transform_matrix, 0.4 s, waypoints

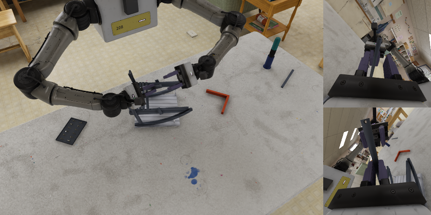R 498 -110 334, 0 100 -1, 71 -1 -70, 11. L 536 -48 373, -1 -100 1, -71 1 71, 36. Base. Camera 1137 -409 1064, -56 30 -77, 49 87 -2
right matrix: 0.700 0.715 0.000 0.498 0.005 -0.005 1.000 -0.110 0.715 -0.700 -0.007 0.334; gripper: 0.011
left matrix: 0.705 -0.709 -0.005 0.536 0.002 0.010 -1.000 -0.048 0.709 0.705 0.008 0.373; gripper: 0.036
base: 0.000 0.000 0.000

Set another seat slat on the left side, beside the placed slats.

right matrix: 0.699 0.715 0.000 0.498 0.005 -0.006 1.000 -0.111 0.715 -0.699 -0.008 0.335; gripper: 0.000
left matrix: 0.702 -0.712 -0.004 0.535 0.002 0.008 -1.000 -0.079 0.712 0.702 0.007 0.373
